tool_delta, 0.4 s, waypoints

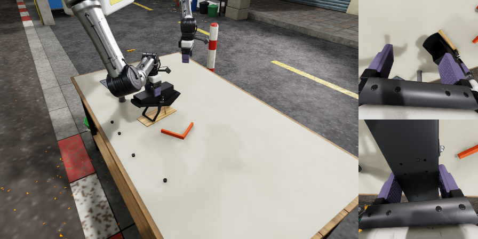R -143 618 1064, -1 100 0, 70 0 -71, 66. L 46 498 1232, 0 100 0, -21 0 -98, 85. Base. Camera 788, 0 61 80, 100 0 0

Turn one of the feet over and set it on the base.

R500500501500499500520 L500500500
